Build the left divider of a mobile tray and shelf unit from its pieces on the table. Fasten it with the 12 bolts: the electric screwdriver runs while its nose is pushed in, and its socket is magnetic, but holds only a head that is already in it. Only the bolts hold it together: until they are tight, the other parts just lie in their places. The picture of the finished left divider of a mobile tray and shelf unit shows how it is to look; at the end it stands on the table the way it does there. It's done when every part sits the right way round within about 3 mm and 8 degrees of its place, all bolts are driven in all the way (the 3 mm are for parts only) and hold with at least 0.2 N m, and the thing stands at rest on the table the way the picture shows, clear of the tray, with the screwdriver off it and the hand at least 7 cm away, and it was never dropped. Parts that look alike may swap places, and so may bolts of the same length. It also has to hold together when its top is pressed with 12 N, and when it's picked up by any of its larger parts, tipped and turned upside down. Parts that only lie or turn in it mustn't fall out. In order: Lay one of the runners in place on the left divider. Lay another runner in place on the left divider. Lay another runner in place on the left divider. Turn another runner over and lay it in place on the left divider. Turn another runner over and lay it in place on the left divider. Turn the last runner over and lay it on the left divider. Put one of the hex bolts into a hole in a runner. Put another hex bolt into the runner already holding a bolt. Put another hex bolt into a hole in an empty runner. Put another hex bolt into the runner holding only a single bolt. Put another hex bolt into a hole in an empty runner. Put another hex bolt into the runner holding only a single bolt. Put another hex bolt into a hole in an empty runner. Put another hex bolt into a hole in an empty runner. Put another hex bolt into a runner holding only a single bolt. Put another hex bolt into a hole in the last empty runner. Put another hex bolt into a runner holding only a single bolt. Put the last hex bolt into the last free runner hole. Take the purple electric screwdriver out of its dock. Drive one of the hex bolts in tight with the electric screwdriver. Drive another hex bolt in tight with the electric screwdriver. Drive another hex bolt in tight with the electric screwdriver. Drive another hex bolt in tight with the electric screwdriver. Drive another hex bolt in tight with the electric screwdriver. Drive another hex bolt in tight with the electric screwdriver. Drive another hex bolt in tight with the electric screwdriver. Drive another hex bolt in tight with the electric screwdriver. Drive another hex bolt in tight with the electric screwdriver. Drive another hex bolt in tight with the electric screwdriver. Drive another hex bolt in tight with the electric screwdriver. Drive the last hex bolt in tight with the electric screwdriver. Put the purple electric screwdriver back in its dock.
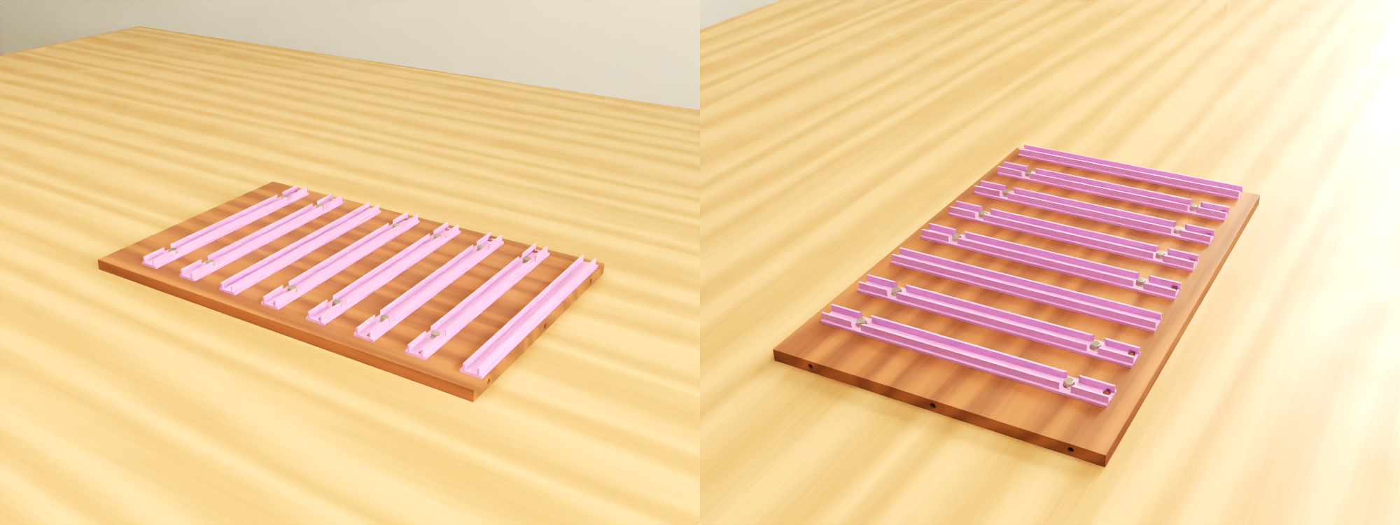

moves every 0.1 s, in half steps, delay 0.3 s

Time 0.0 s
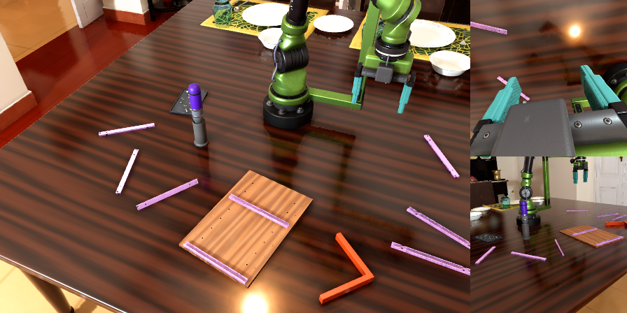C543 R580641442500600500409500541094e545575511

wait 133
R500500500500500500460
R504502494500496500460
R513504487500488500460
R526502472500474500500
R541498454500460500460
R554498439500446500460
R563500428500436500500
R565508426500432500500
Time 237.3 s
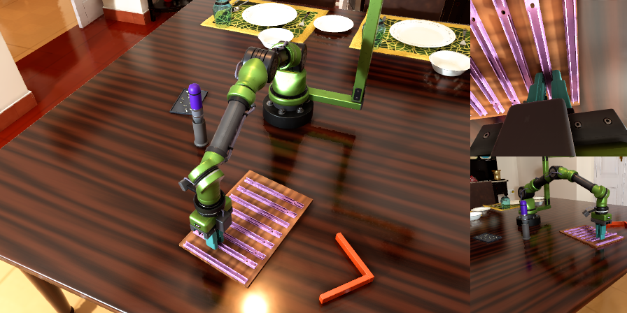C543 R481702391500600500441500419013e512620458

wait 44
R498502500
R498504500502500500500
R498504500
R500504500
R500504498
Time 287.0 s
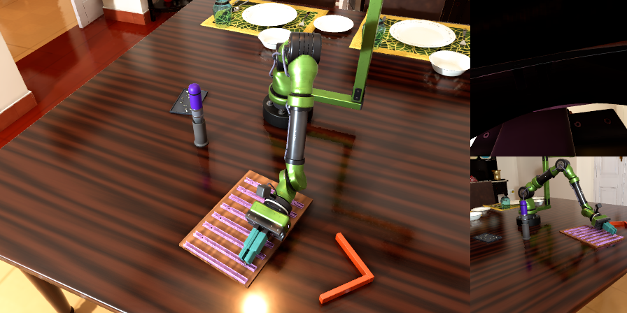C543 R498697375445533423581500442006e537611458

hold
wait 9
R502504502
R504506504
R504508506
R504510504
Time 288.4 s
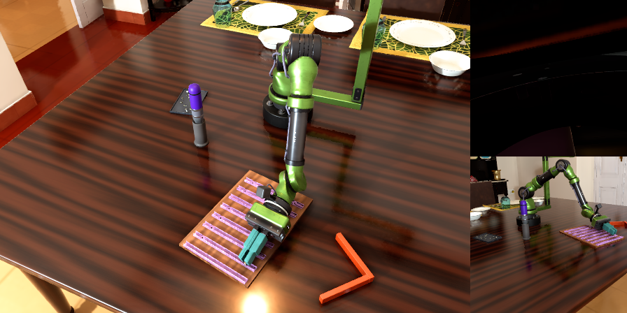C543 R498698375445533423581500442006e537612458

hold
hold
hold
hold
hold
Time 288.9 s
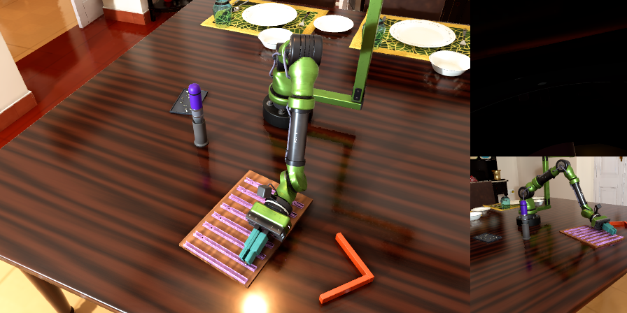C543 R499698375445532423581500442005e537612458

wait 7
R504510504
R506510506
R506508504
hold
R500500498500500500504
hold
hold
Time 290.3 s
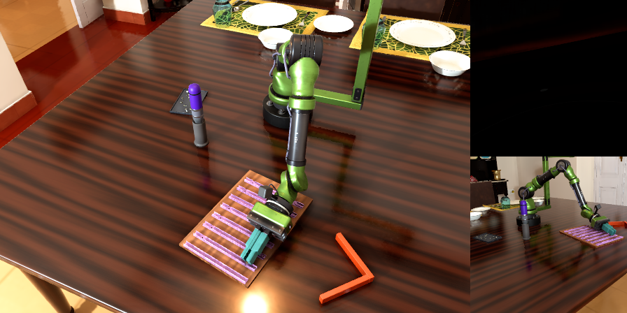C543 R500699376445533423581500442005e538612458

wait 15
R498500500
R498502498
R498502498
hold
hold
hold
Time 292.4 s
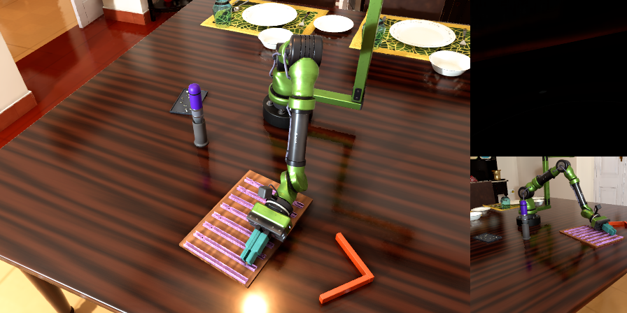C543 R499699375445533423581500442005e538612458

hold
hold
hold
hold
hold
hold
hold
hold
R498502500
R496502500
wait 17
R498500500
hold
hold
hold
hold
hold
hold
hold
hold
R498498500
hold
hold
hold
hold
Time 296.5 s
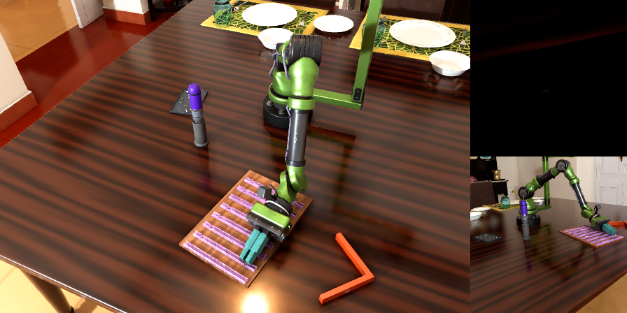C543 R499699376445533423581500442005e537612458

R498500498
R498502498
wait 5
R500500500500500500514
R500500500500500500509
hold
hold
hold
hold
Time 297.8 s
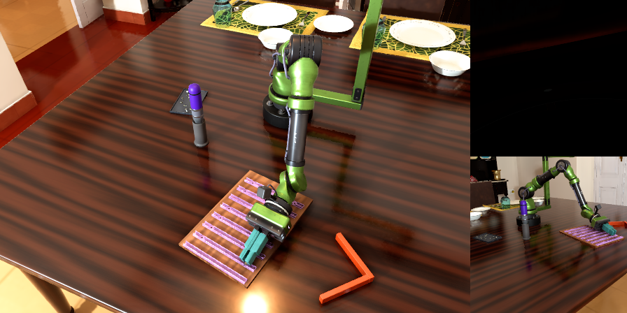C543 R499699375445533423581500442005e537612458

R500500498500500500504
R500498500
R500494500500500500514
R500488500
R500484500
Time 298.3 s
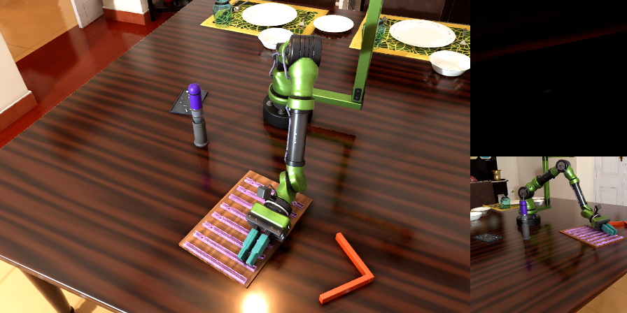C543 R499699375445533423581500442014e537612458

R500488502
hold
hold
hold
hold
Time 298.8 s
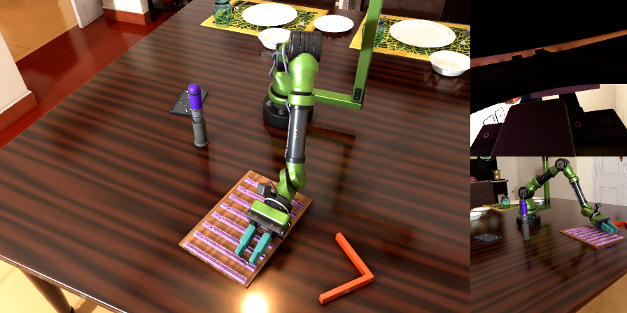C543 R499696375445533423581500442028e537610459

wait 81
R498500502500502500503
R493502510502508500500
R487502521504516498500
R473500540504530494495
R462498560507544490500
R451498577509558489500
R444500587511564487500e487486509
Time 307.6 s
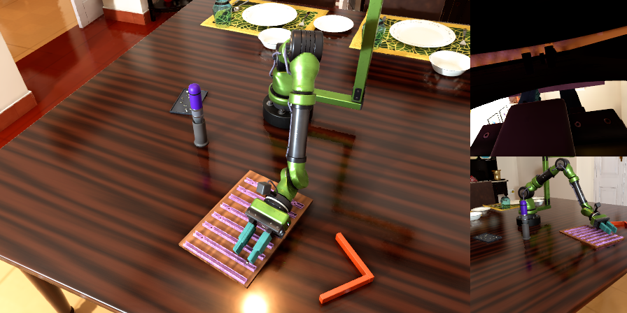C543 R497696378441534427578500437031e538610459

R442498593509568485500
R442498599507568482500
R444500601505568482500
R442502599503570482500
R440504596499570482500
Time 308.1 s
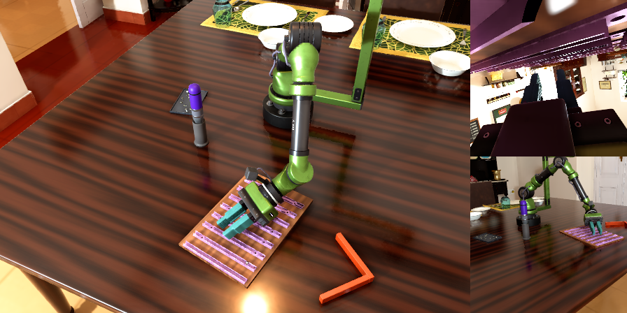C543 R484696398418546467537500407026e537606462

R440504592497570482500
R438502590495572482500
R438500590493572484500
R442498591491572485500
R446496587489570485500e430504526
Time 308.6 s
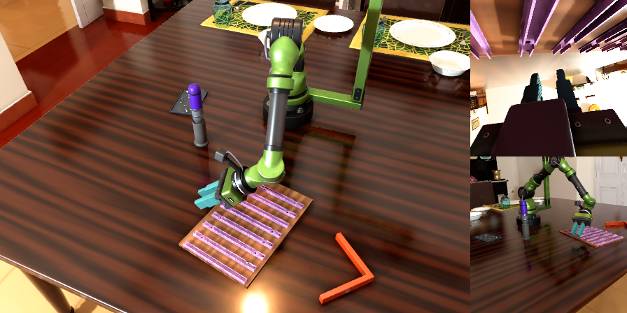C543 R469696423423560520475499403026e526605464

R445496583487570487500
R445498579485570489500
R445500577485570491500
R447500577484568493500
R451500577484568497500
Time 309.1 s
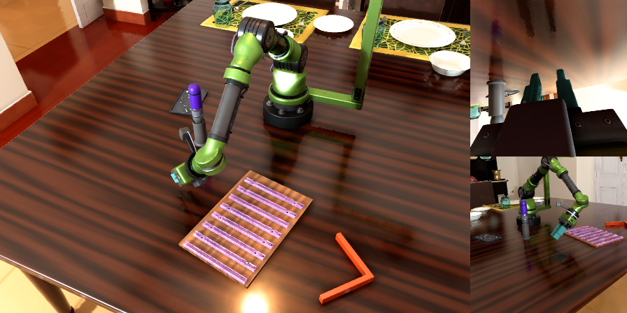C543 R453696447458573554421500439026e508606469

R455500575482566499500
R459502576482566501500
R465500578482568503500
R471500580484570505500
R477498585484572507500
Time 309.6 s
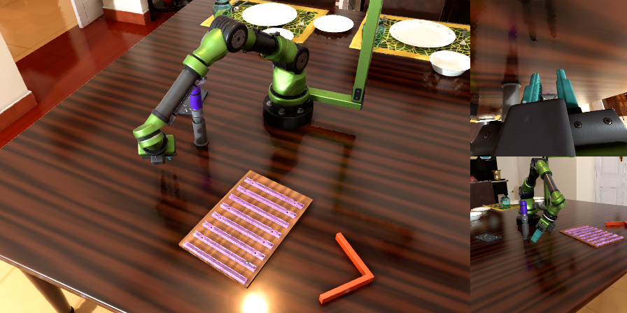C543 R440696467499583555400500498026e492609479

R491498588483574509500
R504498590483574513500
R517498587485576515500
R523498584489576515500
R529500580491576517500
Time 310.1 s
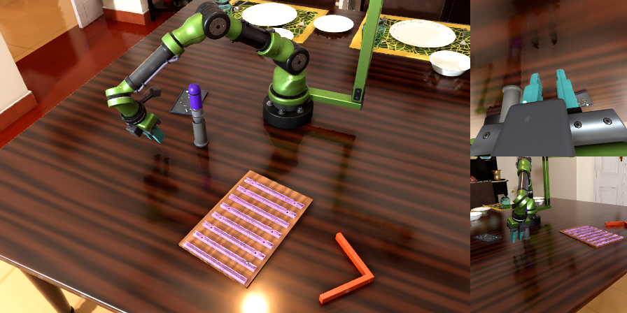C543 R433696489524591533420500560026e483606495

R533502580493578520500
R535502576497578520500
R535502574499576518500
R538504572503576518500
R538506570505578518500
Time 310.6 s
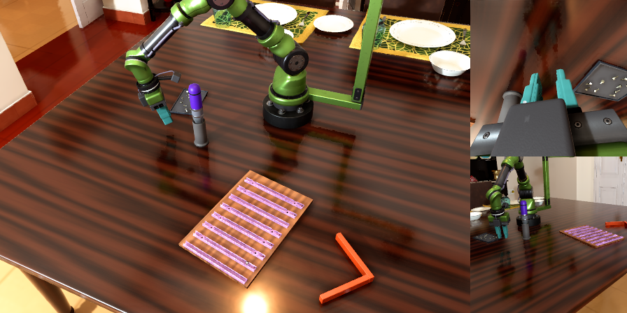C543 R440696511522597505478500598026e489593510

R538508568509576519500
R538512568511572517500
R532516560509562513500
R525518548507548508500
R516516529506530504500
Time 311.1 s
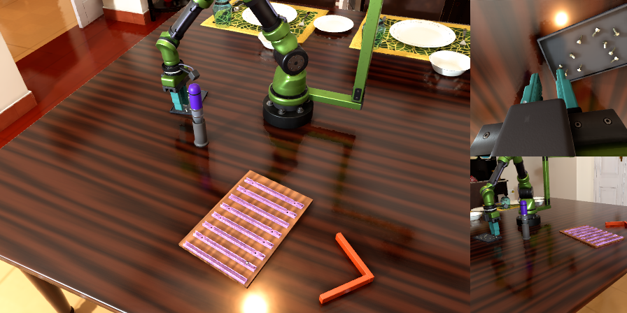C543 R449697530504600498548500588026e500584516

R509512515504514502500
hold
hold
R500500500
hold
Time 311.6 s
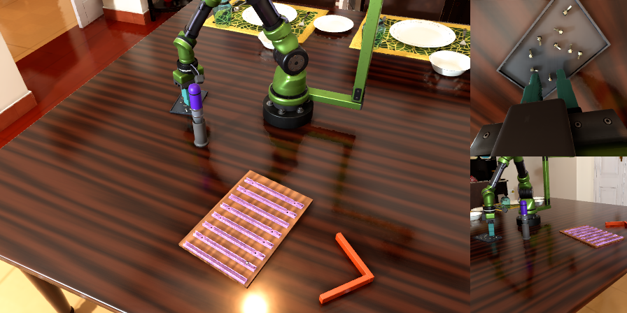C543 R455701541497600504577500564026e501584517

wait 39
R500500500500502500484
R502504498500500500500
R502508496500496500500
R502508498
R500506498
R500504498
R500504500
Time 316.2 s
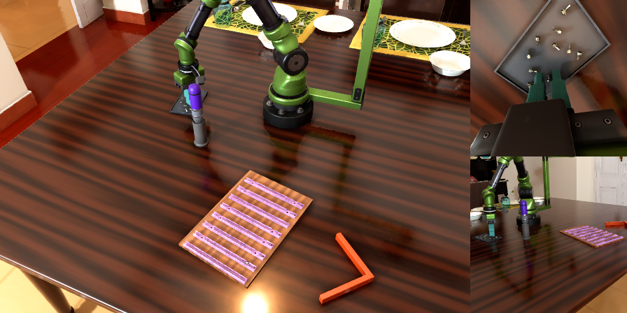C543 R456702541497600504577500564009e501584517

R500506500
R500508502
R500510502
R500508500
R500504500
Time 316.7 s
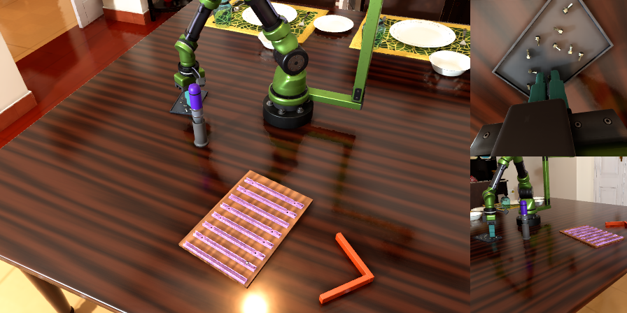C543 R456703541497600504576500565009e500584517

hold
hold
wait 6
R500504500502500500497
hold
hold
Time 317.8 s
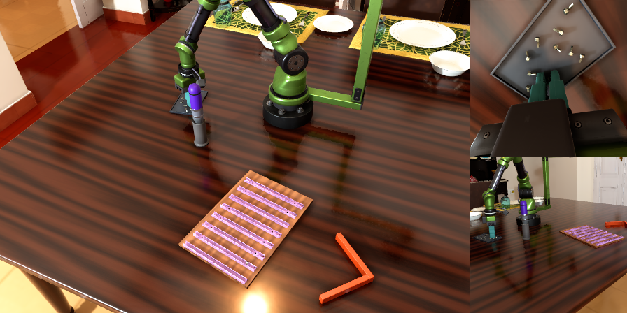C543 R456705541497600504576500565009e499585517

R500504500
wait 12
R500504500500498500500
R498500504500490500500
R494498508500478500500
R487500515500456500500e493502516
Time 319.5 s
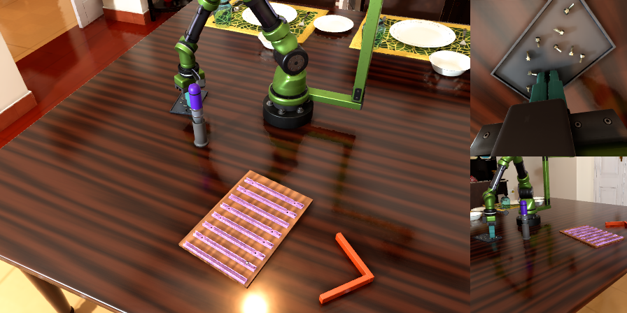C543 R455705541497600505576499565007e499585517

R483502519500440500500e489506511
R485504517500450500500e488508505
R491504511500470500500e490506499
R496504508500486500500
R498504502500496502505
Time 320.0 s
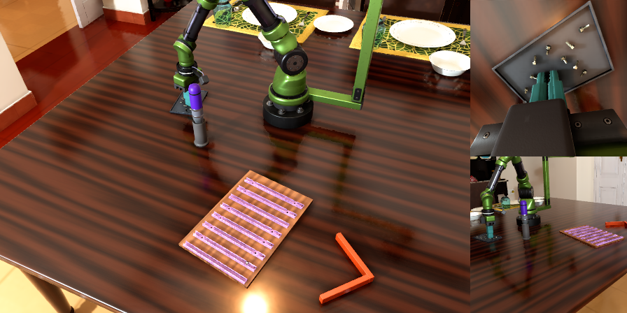C543 R453705543496600503554500584007e497586519

hold
hold
hold
hold
hold
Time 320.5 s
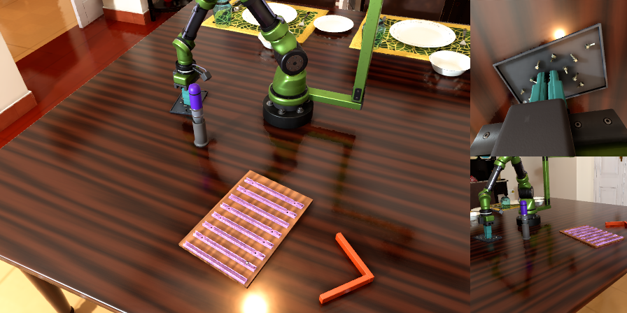C543 R452705545495600502541500591007e496586520

R502504502
R506504500
R512502497
R519502491
R523500489500500498506
R521500489
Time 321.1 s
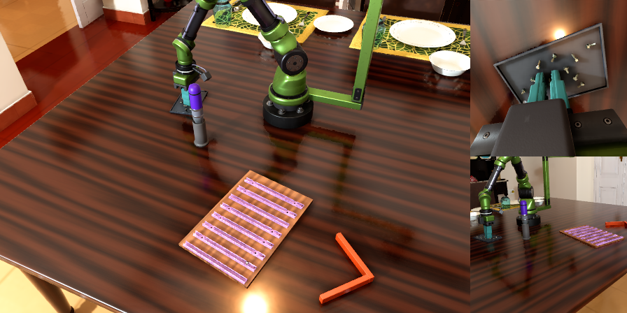C543 R452705545494600502541500591011e497586520

R514500495
hold
hold
R500500498
hold
